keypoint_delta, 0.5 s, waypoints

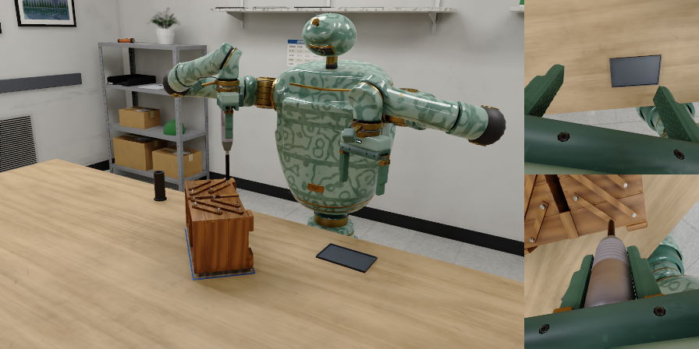R -95 298 1273, 0 100 0, -23 0 97, 35. L 243 353 1006, 0 100 1, -63 0 78, 100. Base. Camera 626, 1 32 95, 100 -2 0

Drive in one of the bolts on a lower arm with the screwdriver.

R499505500497501510502501491 L500500500 B500500500
